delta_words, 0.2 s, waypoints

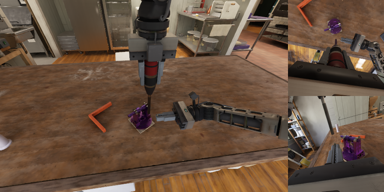R 61 370 301, -99 3 -13, -13 1 99, 2. L 18 187 293, 0 100 1, 99 0 13, 37. Base. Camera 469, 0 65 76, 100 0 0

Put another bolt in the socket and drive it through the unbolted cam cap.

R left 30 up 10 near 6 tipleft 3 close 2 L left 1 up 1 near 1 tipaway 0 close 37 B500500500
